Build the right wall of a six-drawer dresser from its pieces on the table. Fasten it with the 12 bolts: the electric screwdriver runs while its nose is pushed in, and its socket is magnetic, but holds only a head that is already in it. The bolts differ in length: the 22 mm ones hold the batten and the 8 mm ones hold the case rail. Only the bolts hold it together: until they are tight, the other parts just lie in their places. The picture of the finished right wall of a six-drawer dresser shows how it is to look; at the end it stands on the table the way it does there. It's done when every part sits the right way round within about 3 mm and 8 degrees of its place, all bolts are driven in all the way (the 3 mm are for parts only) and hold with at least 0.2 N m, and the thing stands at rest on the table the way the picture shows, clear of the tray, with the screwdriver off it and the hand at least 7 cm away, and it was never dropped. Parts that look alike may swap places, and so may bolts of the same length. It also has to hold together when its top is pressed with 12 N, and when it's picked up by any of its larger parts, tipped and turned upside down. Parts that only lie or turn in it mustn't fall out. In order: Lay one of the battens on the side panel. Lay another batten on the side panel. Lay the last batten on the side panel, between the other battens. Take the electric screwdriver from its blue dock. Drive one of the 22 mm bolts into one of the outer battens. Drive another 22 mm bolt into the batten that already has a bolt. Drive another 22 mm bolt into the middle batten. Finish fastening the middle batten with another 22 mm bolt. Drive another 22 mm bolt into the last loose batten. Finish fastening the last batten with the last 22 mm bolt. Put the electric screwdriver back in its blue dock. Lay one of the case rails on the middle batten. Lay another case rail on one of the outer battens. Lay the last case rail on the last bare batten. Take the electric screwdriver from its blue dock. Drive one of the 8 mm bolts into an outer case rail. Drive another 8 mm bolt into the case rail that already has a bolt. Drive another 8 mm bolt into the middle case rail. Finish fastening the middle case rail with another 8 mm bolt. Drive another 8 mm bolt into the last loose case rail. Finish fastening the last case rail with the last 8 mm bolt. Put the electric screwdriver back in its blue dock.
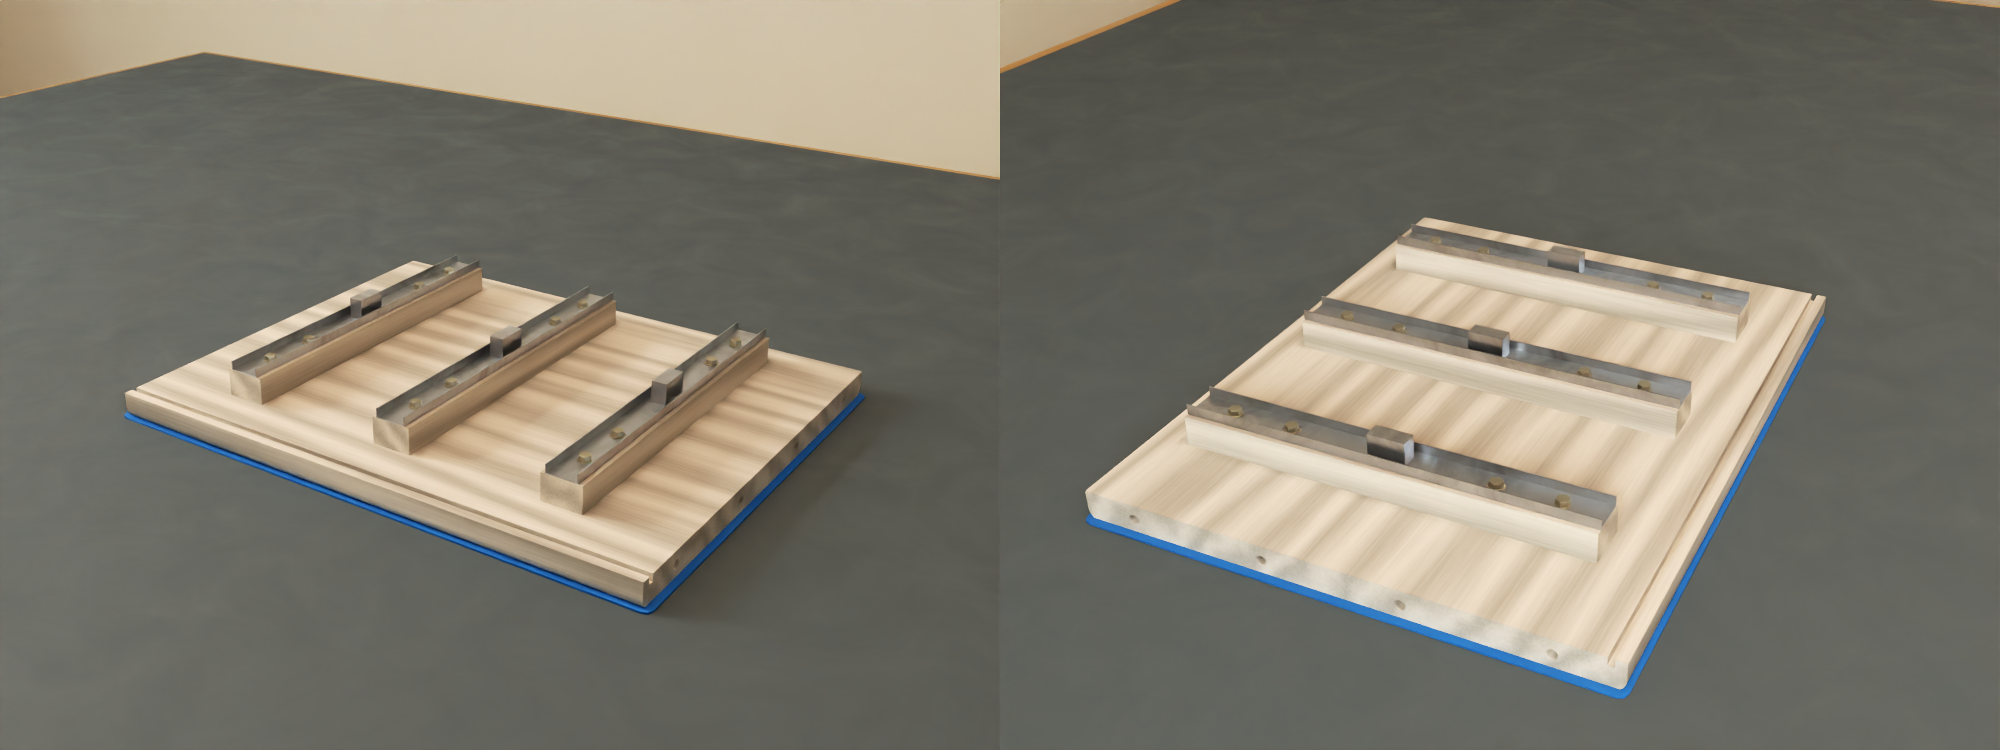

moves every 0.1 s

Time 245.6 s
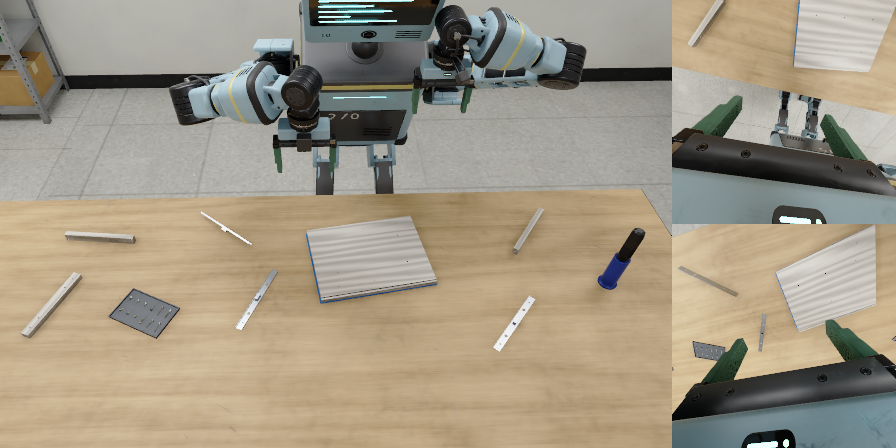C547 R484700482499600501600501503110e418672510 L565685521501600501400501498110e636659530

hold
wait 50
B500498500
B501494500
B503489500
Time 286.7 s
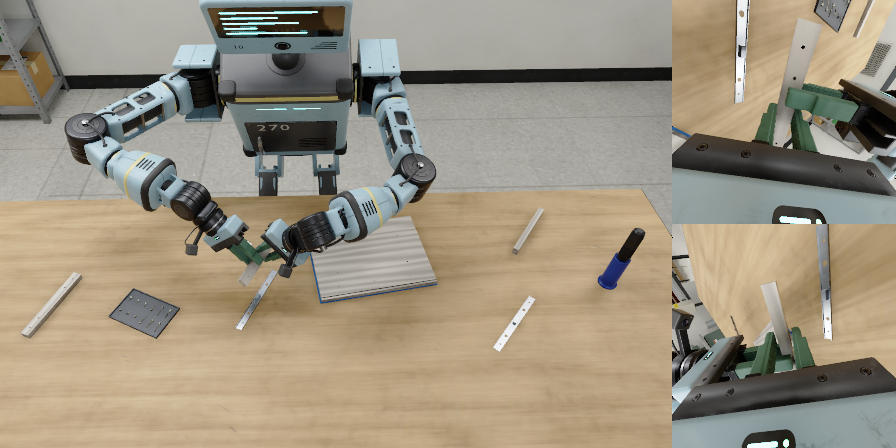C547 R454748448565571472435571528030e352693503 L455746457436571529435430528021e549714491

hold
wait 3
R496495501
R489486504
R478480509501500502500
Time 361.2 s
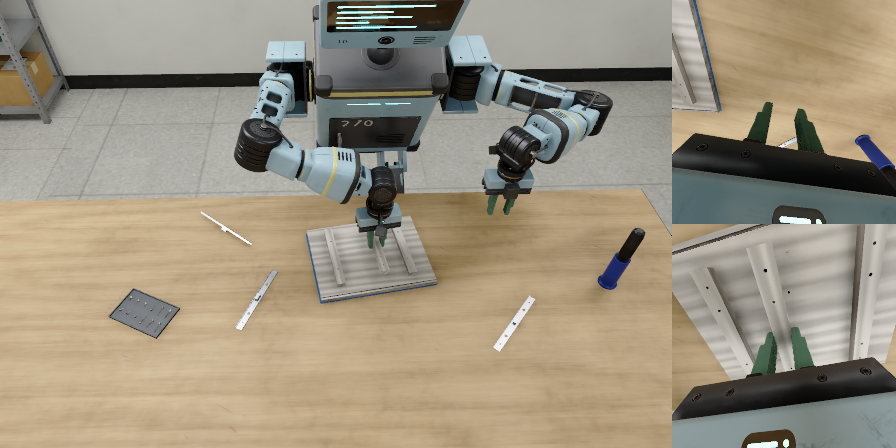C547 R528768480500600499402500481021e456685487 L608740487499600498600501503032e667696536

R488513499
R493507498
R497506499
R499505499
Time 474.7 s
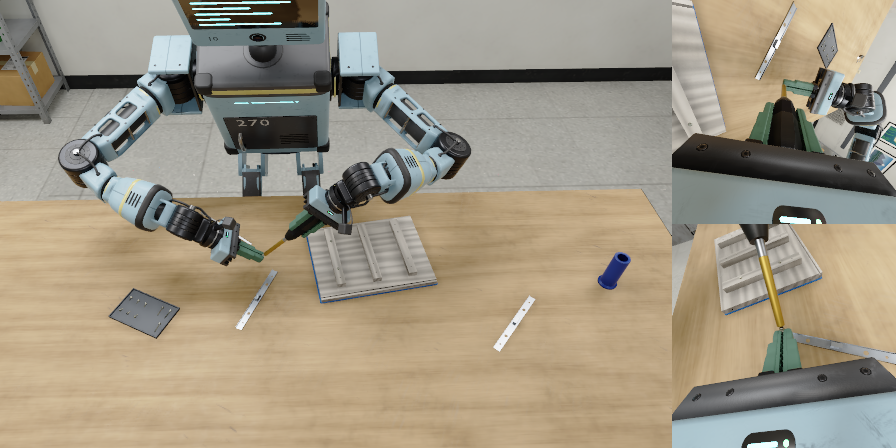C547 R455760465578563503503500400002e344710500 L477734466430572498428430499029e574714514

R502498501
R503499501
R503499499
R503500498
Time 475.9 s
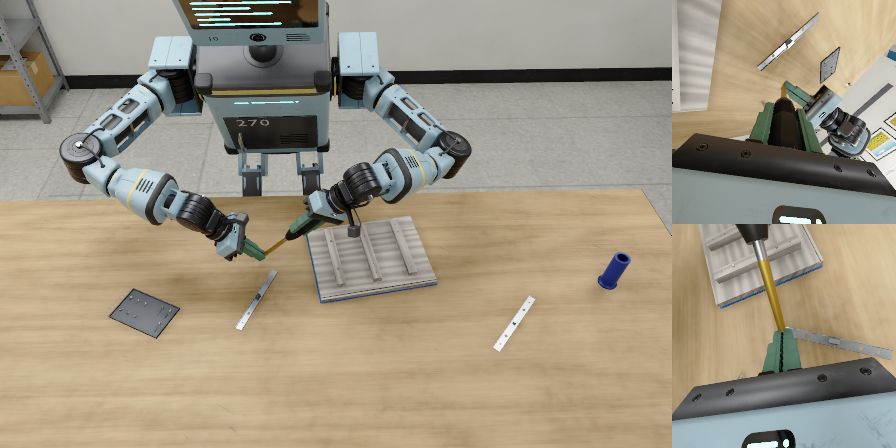C547 R456759465565576502503501400002e350701495 L477734465430571498436436456029e574714514

L499501499525475501500
L499500499524476501500
R500499500 L499500500524475501500
L500500500524475501500
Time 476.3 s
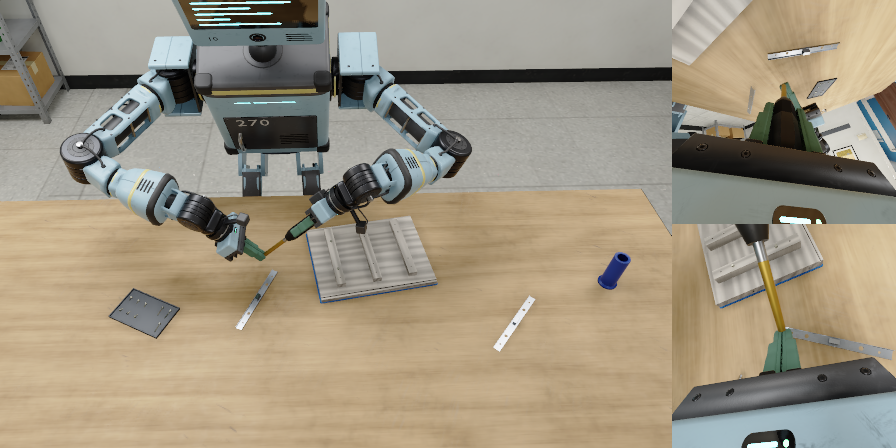C547 R456759465564576503503501400001e350701495 L477734465430571499461460417029e574713514

L500500500522478501500
L500500500518482501500
L499500500509490501500
L499500500503497500500
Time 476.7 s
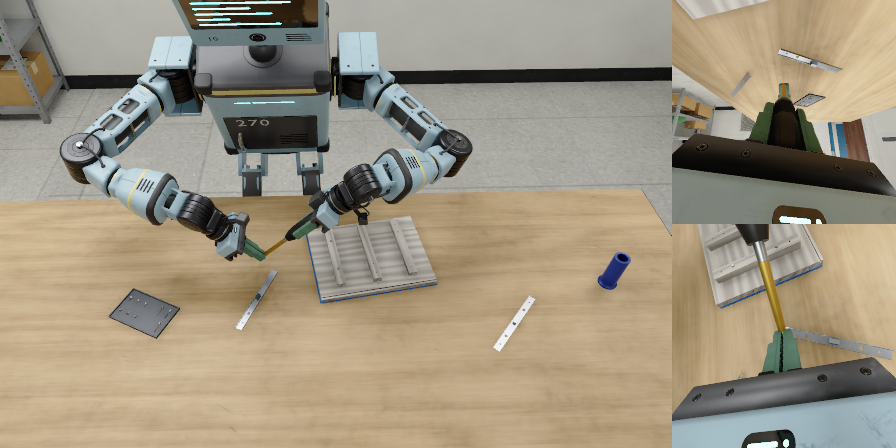C547 R456759465564576502503501400002e350701495 L477734465429571499484483403029e575712514

hold
hold
hold
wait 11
R501500500500500500515
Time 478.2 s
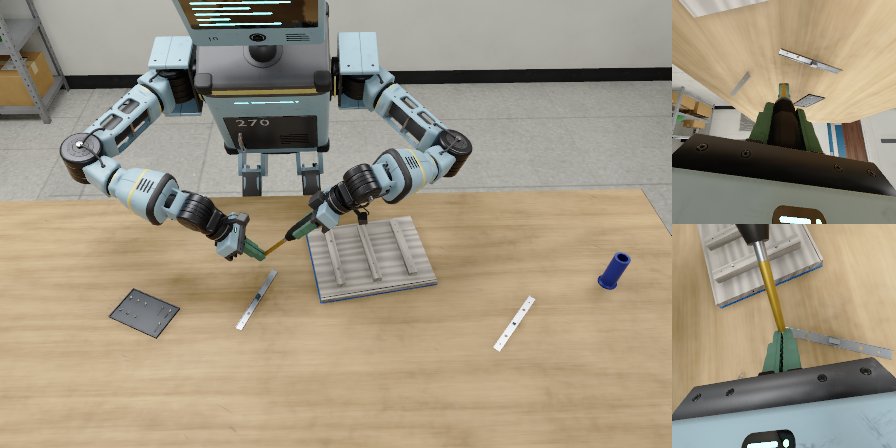C547 R456759465564576502503501400002e350701495 L477734465429571499484484403029e574712514

R501500500500500500507
hold
L500499500
hold
hold
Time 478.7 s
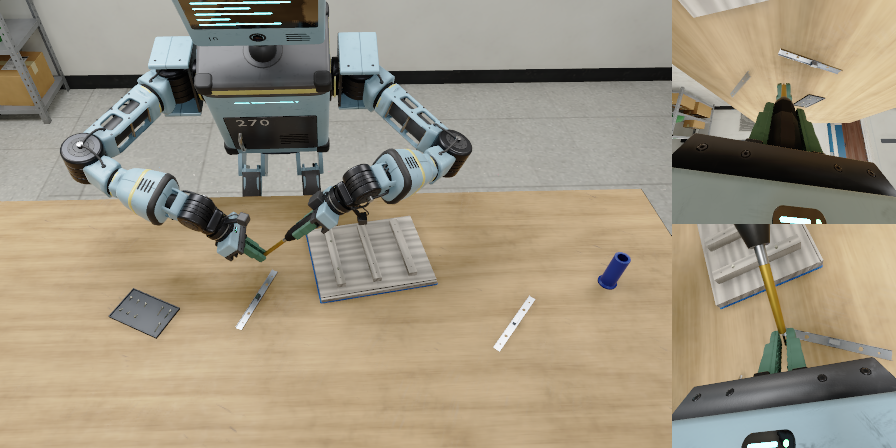C547 R456759465564576502503500400009e350701494 L477734465429571499484483403029e574712514

R498499500500499500500
R490493499499498501500
R480489496497496502500 L502498500
R468493487493490507500 L510493501498502497500
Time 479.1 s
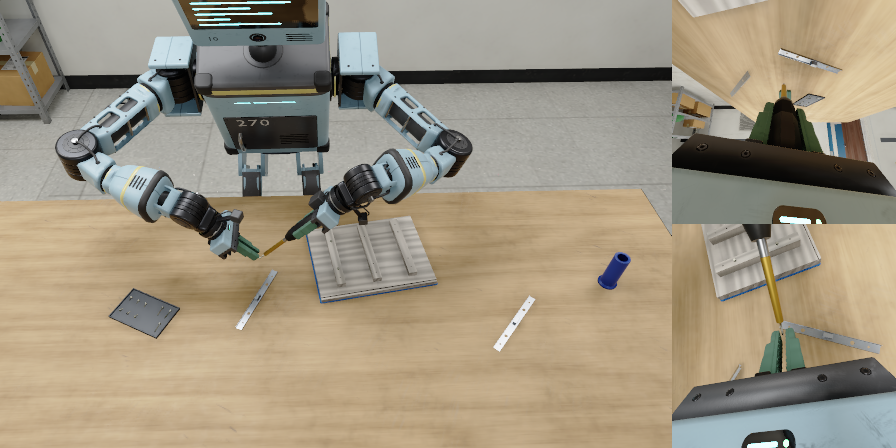C547 R450756463562578503508497400007e347700496 L478734465429571499484483403029e575712514

R459502479488484512500e492489504 L517486501495506495500
R454507474487480514500 L528483499489514490500e508480501
R452508474487478515500 L537483498484521484500
R452508474488477515500 L541483500482526481500
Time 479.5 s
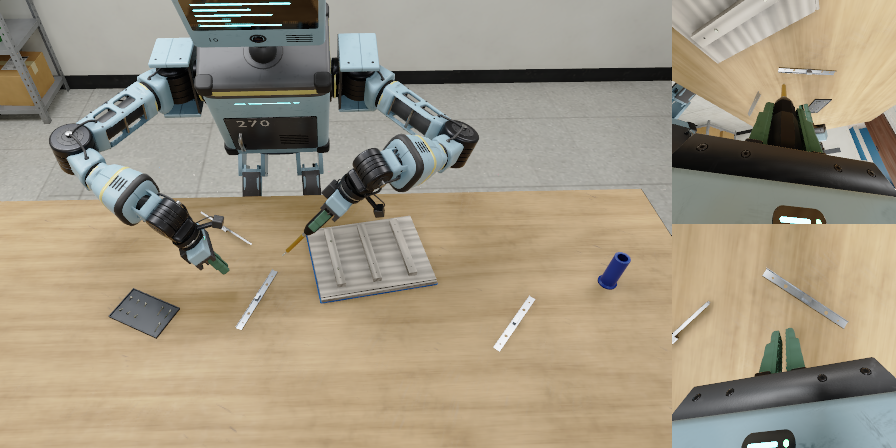C547 R430759453544590503540484410007e344696497 L491727465443582500458471414029e577705514

R453507473489477516500e502491499 L541486502483529480500
R452509474491476516500 L540491502485530480500
R451509474492475515500 L540494500487530480500
R451511474493475515500 L541499499490531480500
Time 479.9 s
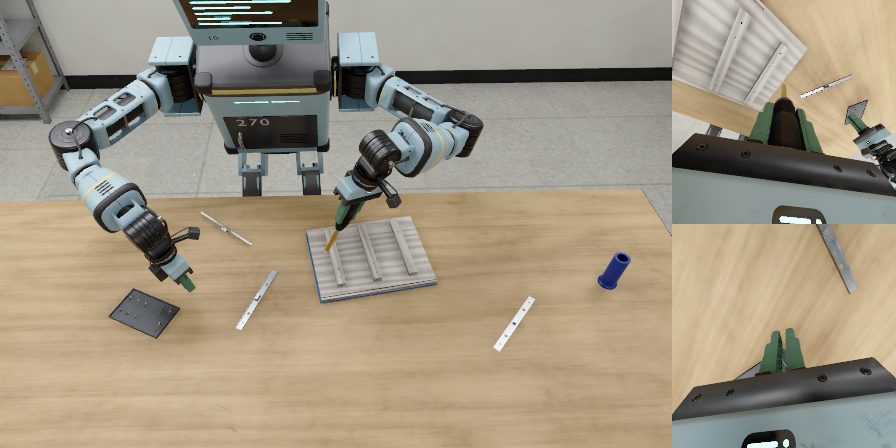C547 R409763442522597503572485432007e345694497 L508724465470595500418474449029e579697515

R453508473494476515500 L541500498493532480500
R459508475496478514500 L540503499495531481500
R465508479497481512500 L535505499496528483500
R477510486498487509500e508499494 L525506500498520488500e505491504
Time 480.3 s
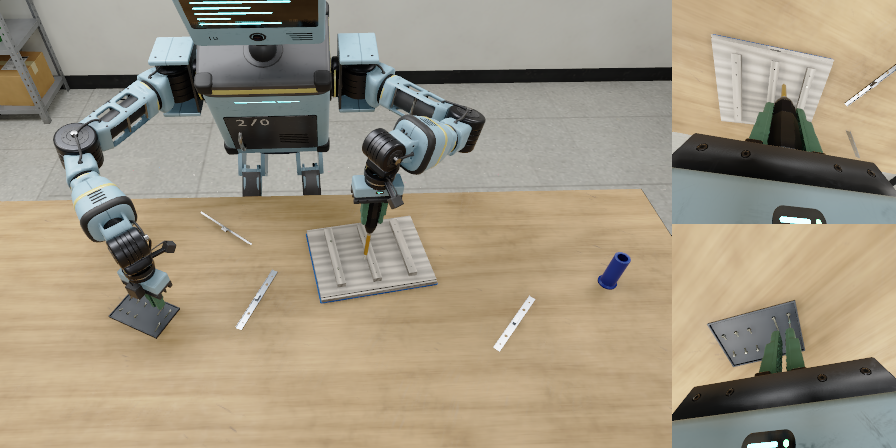C547 R392767432503600501591498458007e348694495 L524725465496600500401496490029e580694516

R486510491499493505500 L515507501499512492500e505489505
R494506496500497503500 L508504501500506496500
R499501498499499501500
hold
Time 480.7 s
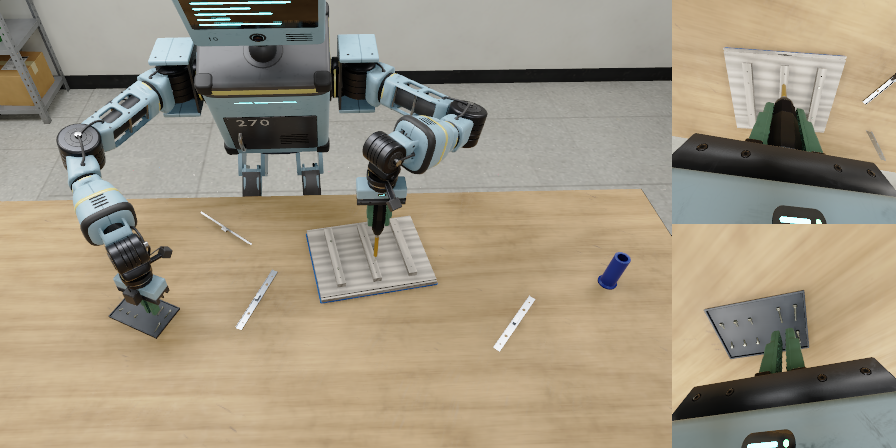C547 R389770430499600500593501462007e350694494 L527727465501600501400501498029e581691517

hold
hold
hold
hold
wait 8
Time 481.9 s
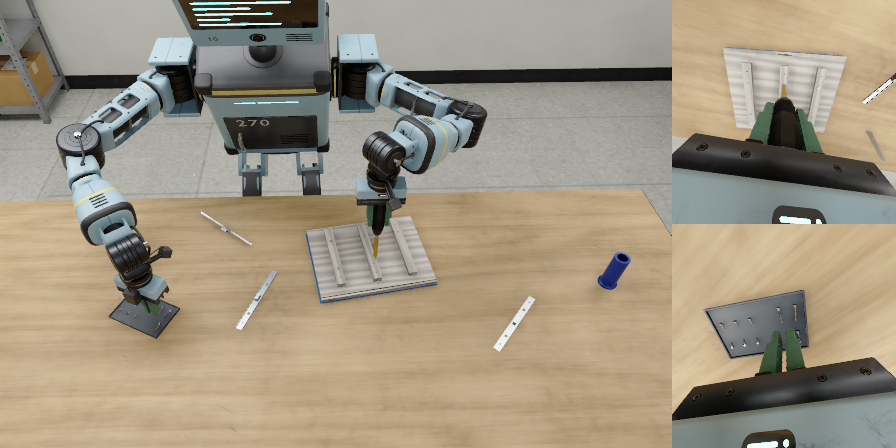C547 R389770430499600500593501462007e350694494 L526727465501600501400501498029e581691517

hold
hold
hold
hold
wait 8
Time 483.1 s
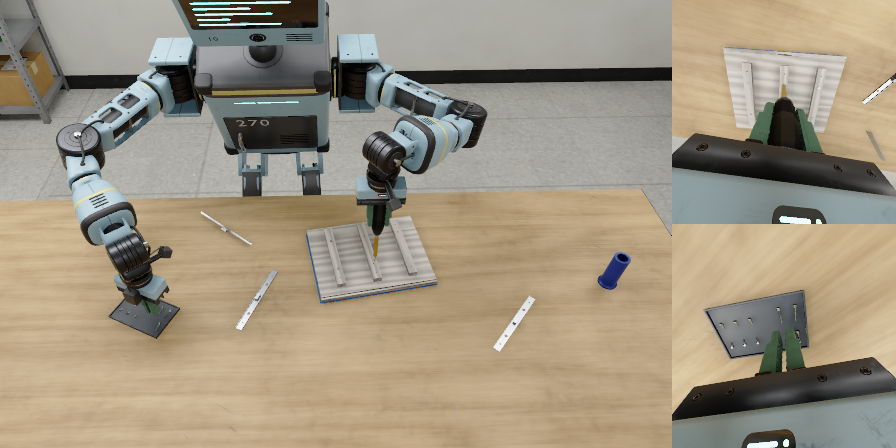C547 R389770430499600500593501462007e350694494 L526727465501600501400501498029e581691517

hold
hold
hold
hold
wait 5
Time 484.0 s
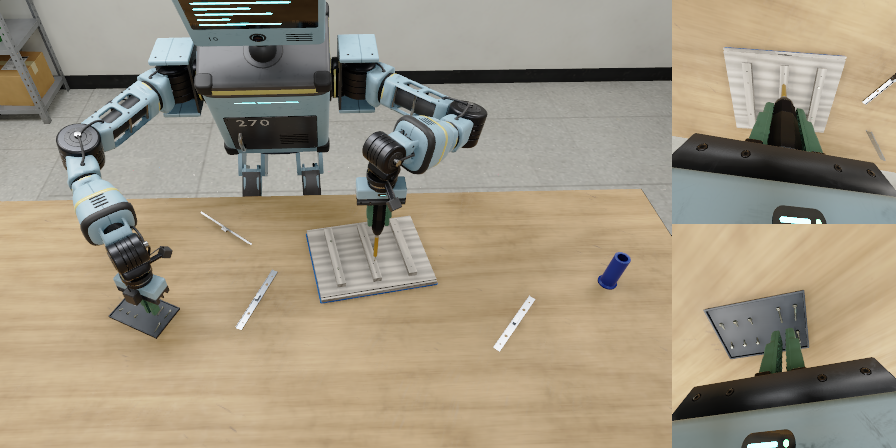C547 R389770430499600500593501462007e350694494 L526727465501600501400501498029e581691517

hold
hold
hold
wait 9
R500502502 L500501502
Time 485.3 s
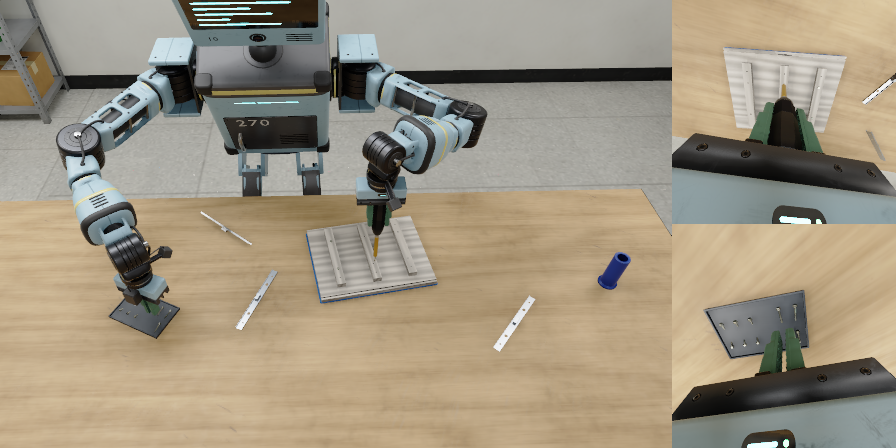C547 R389770430499600500593501462007e350694494 L526727465501600501400501498029e581691517

R502509507 L499506506
R503515511500499500500 L499511507
R502515510 L500512505
R501512506 L500509502
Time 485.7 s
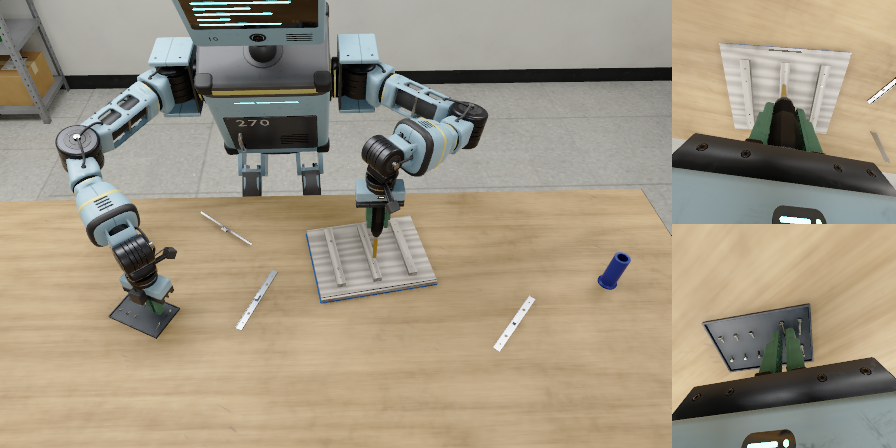C547 R390775434499600500593501463007e349696495 L526732468501600501400501498029e582693518

R500510503 L499505501
R500508502 L499503501
L499502501
L500501500
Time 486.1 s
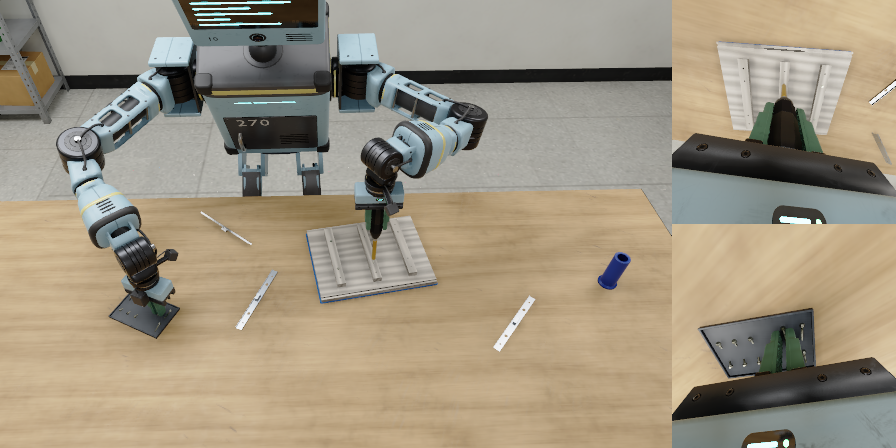C547 R390777435499600500593501463007e349697495 L526733468501600500400501498029e582694518

hold
L500500500
R500502501500500500493
hold
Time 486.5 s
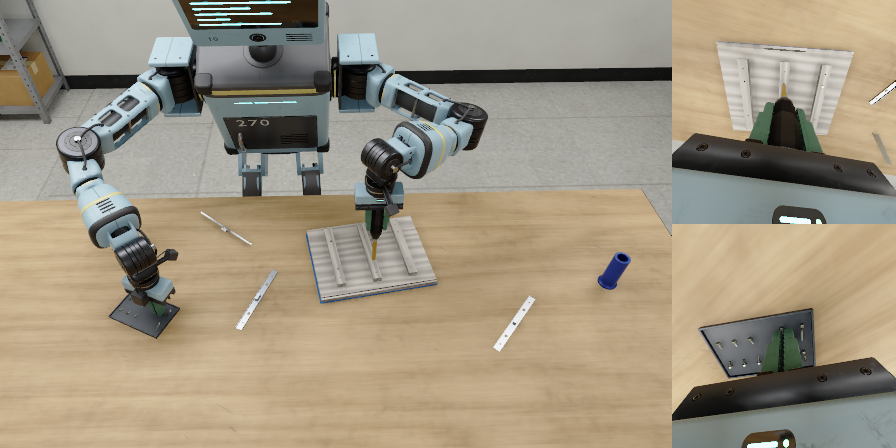C547 R390777435499600500593500463002e349697495 L526734468501600500400501498029e582694519

hold
hold
hold
hold
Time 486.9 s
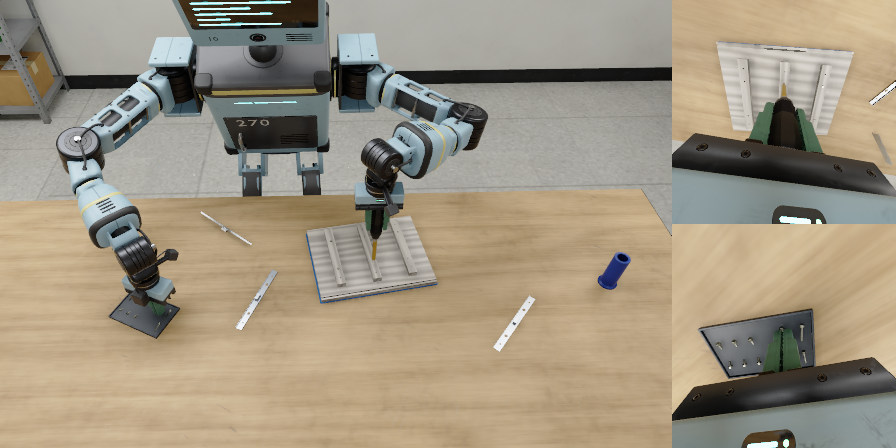C547 R390777435500600500593500463001e348697495 L526734468501600501400501498029e582694519

hold
hold
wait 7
L500500500
L500502500
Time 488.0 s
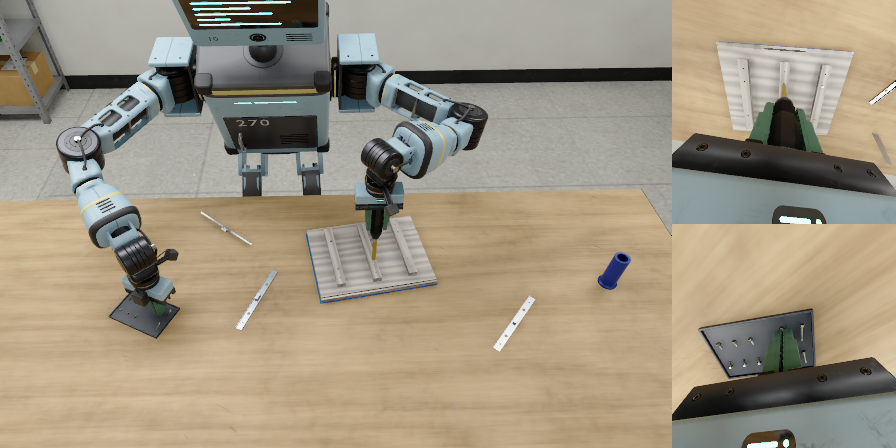C547 R390777435500600500593500463002e348697495 L526734468501600500400501498029e582694519

L500504500
L500505500
L500504500
L499504500
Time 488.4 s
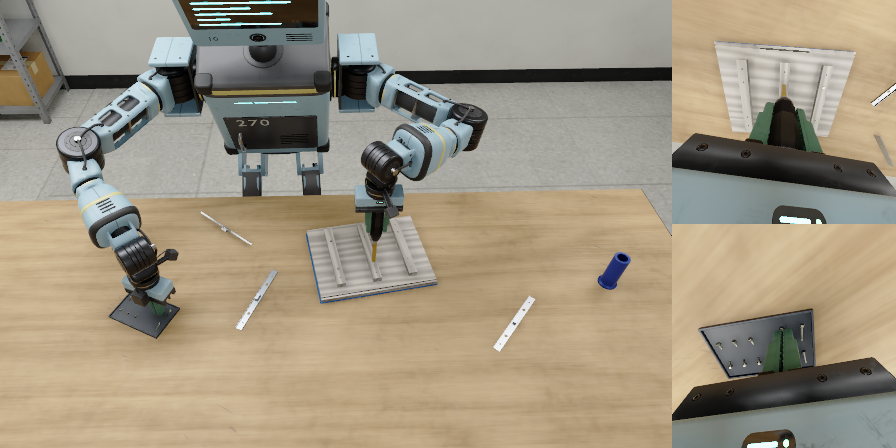C547 R390777435500600500593500463002e348697495 L526736468501600500400501498029e582695519

L499504499
L500505499
L500505500
R500502500501500500500
